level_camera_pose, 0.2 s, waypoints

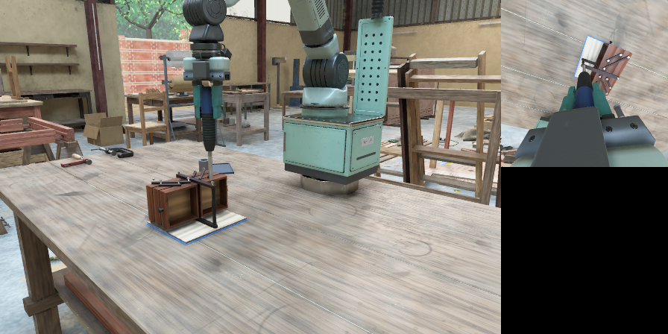R -98 96 853, 0 100 0, -97 0 24, 31. Camera 389, 0 26 97, 100 1 0
R476524463500600500403500524031

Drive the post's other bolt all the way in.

R476524464500600500403500524000
